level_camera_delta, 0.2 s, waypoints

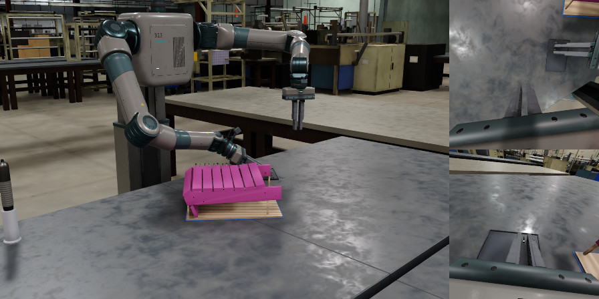R 172 560 1844, 87 50 -1, -1 0 -100, 15. L 305 402 1975, 0 100 0, -97 0 -24, 12. Base. Camera 582, 0 24 97, 100 1 0

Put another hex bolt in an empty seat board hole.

R499502500500500501485 L500500500500500500500 B500500500
